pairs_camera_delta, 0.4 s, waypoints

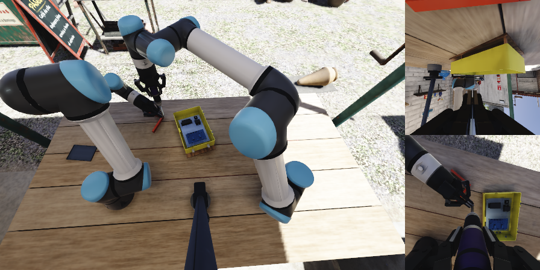R -227 -205 722, 0 50 87, 95 -26 15, 44. L -248 -122 887, 83 54 9, 45 -77 45, 2. Camera 847, 0 -50 -87

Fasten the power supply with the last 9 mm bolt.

R: position x=-1 y=-1 z=-1 rotation rx=+0.0 ry=-0.1 rz=+0.0 grip=-9 | L: position x=+0 y=+1 z=+1 grip=+15
